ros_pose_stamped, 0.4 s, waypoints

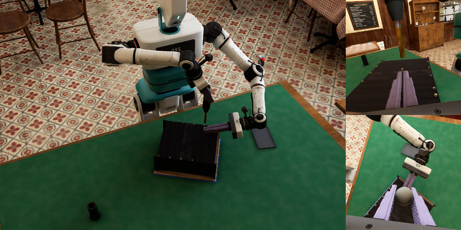R 448 37 1131, 0 41 -91, 100 1 0, 33. L 457 34 925, -33 -92 -20, -94 34 0, 2. Base. Camera 1446 -502 2160, -66 24 -71, 36 93 -2
right_pose: {position: {x: 0.4476, y: 0.0371, z: 1.1310}, orientation: {x: -0.687, y: -0.695, z: -0.149, w: 0.151}}
right_gripper: {position: 0.0334}
left_pose: {position: {x: 0.4568, y: 0.0343, z: 0.9249}, orientation: {x: 0.447, y: -0.634, z: 0.365, w: 0.516}}
left_gripper: {position: 0.0016}
base: {forward: 0.0000, left: 0.0000, turn_left: 0.000}

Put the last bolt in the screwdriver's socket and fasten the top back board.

right_pose: {position: {x: 0.4505, y: 0.0350, z: 1.1280}, orientation: {x: -0.688, y: -0.694, z: -0.150, w: 0.150}}
right_gripper: {position: 0.0008}
left_pose: {position: {x: 0.4566, y: 0.0342, z: 0.9249}, orientation: {x: 0.446, y: -0.634, z: 0.365, w: 0.516}}
left_gripper: {position: 0.0003}
base: {forward: -0.0001, left: 0.0000, turn_left: 0.000}
